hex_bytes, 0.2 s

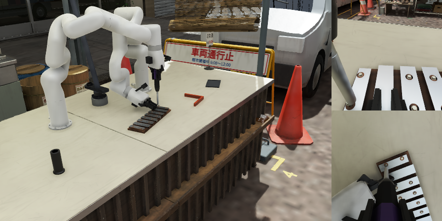R -70 545 1701, 1 100 0, 66 -1 -75, 28. L -102 715 1672, 85 37 -38, -40 0 -91, 13. Camera 757, -1 41 91, 100 3 0

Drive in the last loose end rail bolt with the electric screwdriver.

80E7FB81B800800800FFF800800800800800800DA9
